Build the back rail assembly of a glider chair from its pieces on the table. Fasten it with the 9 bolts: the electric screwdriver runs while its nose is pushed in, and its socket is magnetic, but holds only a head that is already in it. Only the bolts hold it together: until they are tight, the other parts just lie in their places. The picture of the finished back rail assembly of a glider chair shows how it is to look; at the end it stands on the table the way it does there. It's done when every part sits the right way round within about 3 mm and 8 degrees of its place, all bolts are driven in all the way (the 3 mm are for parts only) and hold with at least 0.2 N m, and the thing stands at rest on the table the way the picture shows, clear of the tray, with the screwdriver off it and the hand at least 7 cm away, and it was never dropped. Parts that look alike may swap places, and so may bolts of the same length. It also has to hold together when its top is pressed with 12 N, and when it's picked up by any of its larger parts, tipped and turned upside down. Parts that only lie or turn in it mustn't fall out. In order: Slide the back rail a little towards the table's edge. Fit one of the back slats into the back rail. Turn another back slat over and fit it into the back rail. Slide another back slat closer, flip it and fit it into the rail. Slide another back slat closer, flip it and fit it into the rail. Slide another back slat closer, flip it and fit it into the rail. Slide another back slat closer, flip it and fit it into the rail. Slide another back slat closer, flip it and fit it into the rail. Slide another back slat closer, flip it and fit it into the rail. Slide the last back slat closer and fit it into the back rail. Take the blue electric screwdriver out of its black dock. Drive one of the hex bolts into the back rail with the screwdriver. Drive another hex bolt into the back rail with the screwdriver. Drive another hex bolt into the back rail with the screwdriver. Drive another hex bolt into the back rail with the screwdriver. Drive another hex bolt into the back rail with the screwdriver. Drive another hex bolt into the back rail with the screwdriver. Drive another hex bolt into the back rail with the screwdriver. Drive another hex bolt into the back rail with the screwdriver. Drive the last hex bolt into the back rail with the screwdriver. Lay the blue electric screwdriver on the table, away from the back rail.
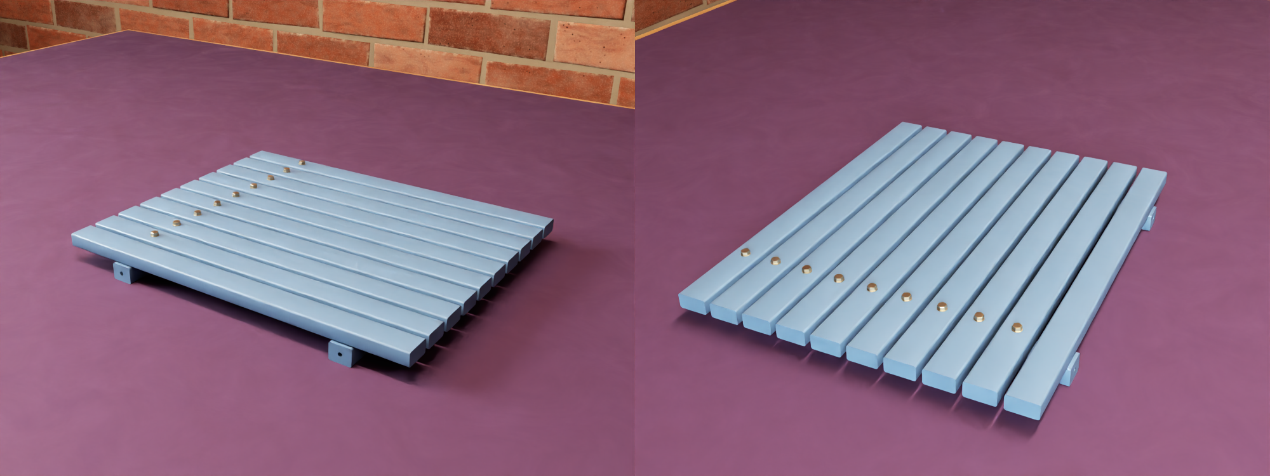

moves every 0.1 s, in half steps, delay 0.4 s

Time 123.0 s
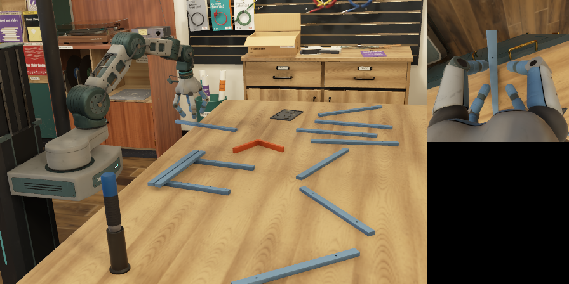C519 R470641780508599510598491517059t500460658i539500657m500539657r461500657e418558720

R507502496497500503500
R503500497497500503500
hold
hold
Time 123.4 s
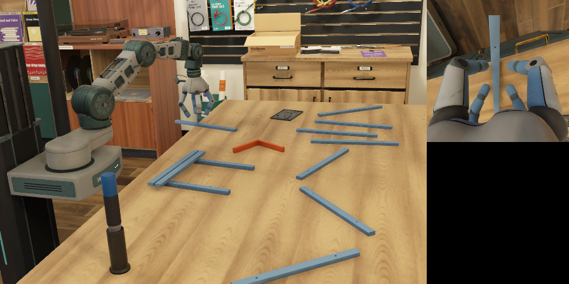C519 R474641777501600501598499518059t500461658i539500657m500539657r461500657e427566722

R500500500
hold
hold
hold
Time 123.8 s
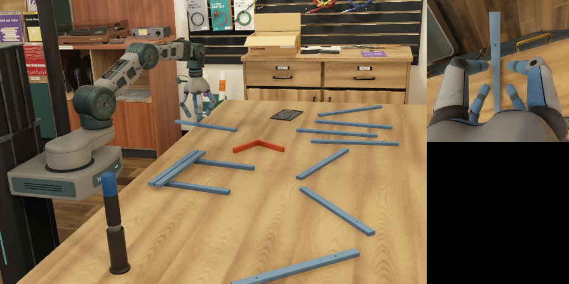C519 R475641777500600499598500518059t500461658i539500657m500539657r461500657e429569723

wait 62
R499502499
R497510497
R496520496
R496528496501498499500
R494530497
R496524499
R499520499
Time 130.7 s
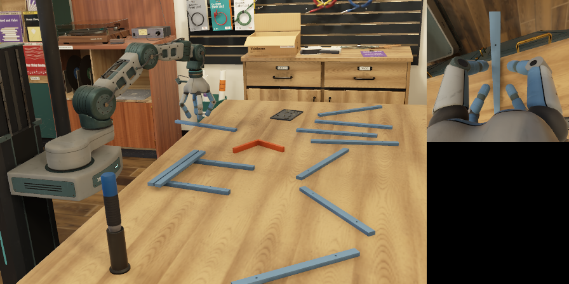C519 R475642777500600499598500518059t500461658i539500657m500539657r461500657e428569723

R500516500
R500512500
R500508500
hold
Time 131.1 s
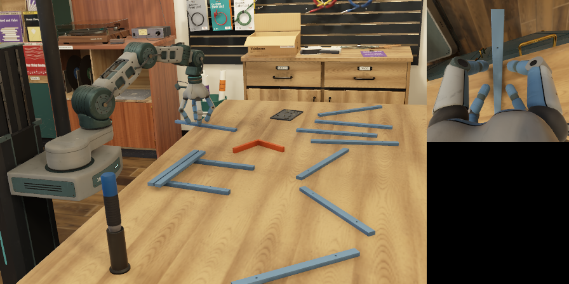C519 R474648776501600500598499519059t500461658i539500657m500539657r461500657e428568723

R500502500
hold
hold
Rm500500501r500500501
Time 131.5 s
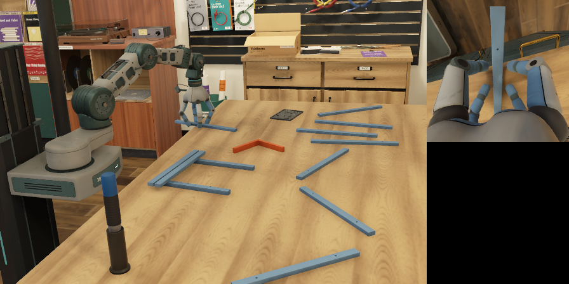C519 R474651776501600500598499519059t500461658i539500657m500539657r461500657e428569723

hold
hold
R500500500
R499496499
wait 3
Rt500506499i495500500m500494499r506500499
hold
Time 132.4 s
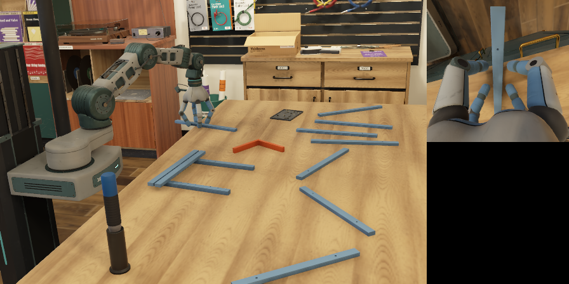C519 R474650776501600500598499519059t500461658i539500657m500539658r461500658e428569723

Rt500506500m500494500r506500500
Rt500504500i495500500m500495500r505500500
Rt500504500i495500500m500495500r505500500
Rt500505500m500495500r505500500
Rt500504500i495500500m500495500r505500500
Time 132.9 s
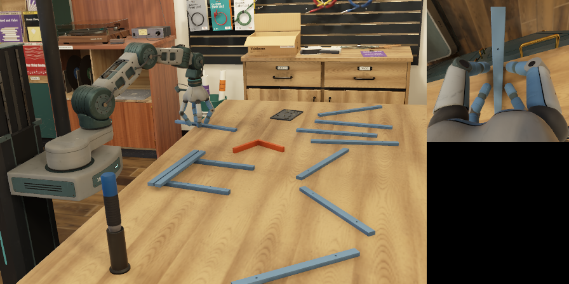C519 R474650776501600500598499519049t500466657i535500657m500535657r465500657e428568723

Rt500504500i495500500m500495500r505500500
Rt500505500i495500500m500495500r505500500
Ri495500500m500495500r505500500
Rt500501500i498500499m500497499r503500499
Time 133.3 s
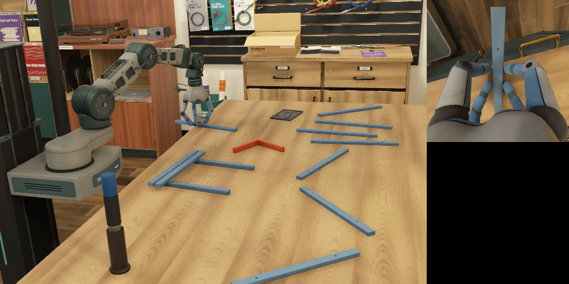C519 R474650776501600500598499519039t500471657i530500657m500529657r471500657e428568723

Rt500505498i491500496m500490496r509500496
Rt500509495i484500492m500483492r516500492
R500500500t500511494i482500491m500481490r518500491
Ri485500493m500482491
Rt500504498i493500497m500489494r511500495
Ri492500497m500491496r509500496
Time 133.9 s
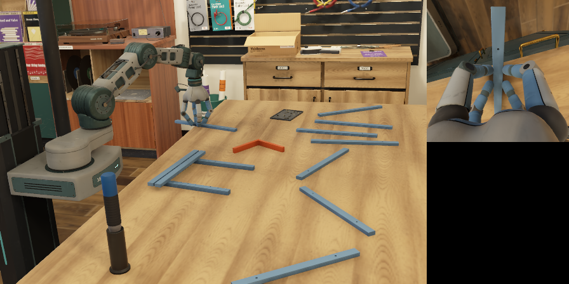C519 R474650776501600500598499519032t500475658i526500657m500526658r475500658e428568723

Rt500505498i491500496m500490495r510500495
Rt500506498i490500496m500488495r512500495
Rt500507497i489500495m500487494r513500494
hold
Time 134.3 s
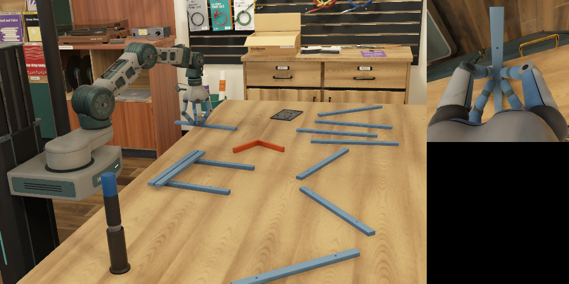C519 R474650776501600500598499519023t500479655i520500655m500521655r479500655e428568723

R500504500
hold
R500502500
R500496500
R500488500
R500476500
R501464499e496496499
R501456499
R499456487500504500500
R500464469500510500500
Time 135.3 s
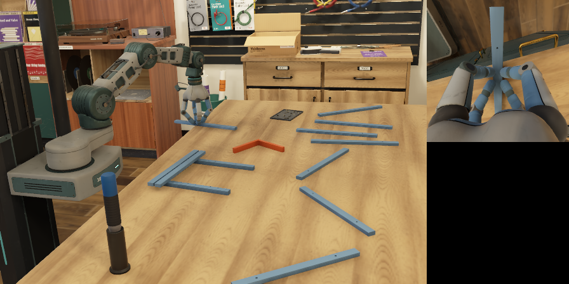C519 R474648776501600500598500519023t500479655i520500655m500520655r479500655e428568723

R503476446500516500500
R503488429499522501500
R504494412499528501500
R502498402500532500500
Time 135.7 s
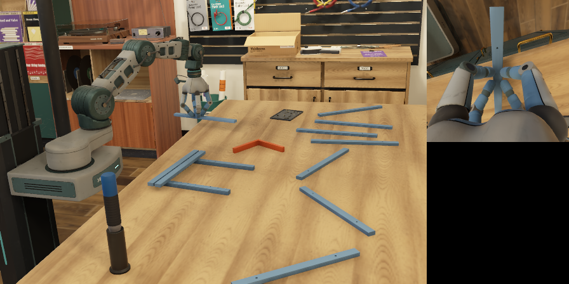C519 R474640774501600500599499517023t500479655i520500655m500520655r479500655e426566721

R501498398500532500500e472458452
R502498397499534501500
R502498397497534500500
R505498394497532500500
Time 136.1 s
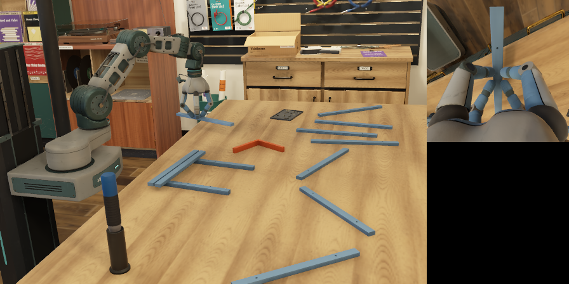C519 R475638759500600500600500500023t500479655i520500655m500520655r479500655e424556713

R504498395499532501500
R504500395499534501500
R505500394500534500500
R504498395499532499500
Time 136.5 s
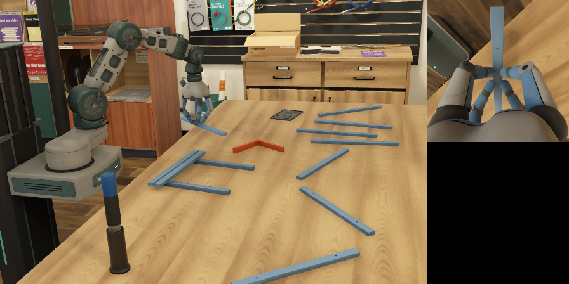C519 R475638737501600500597500476022t500479655i520500655m500520655r479500655e418547702

R504498395497532500500
R504498395499534501500
R504500395499534501500
R501500395499532501500
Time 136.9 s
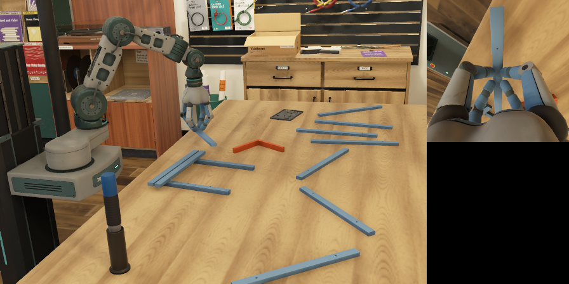C519 R476638715501600501588500453022t500479655i520500655m500520655r480500655e415542692

R502500397499532501500
R504500395500534500500
R504500395500534500500e504500470
R501500398499532501500
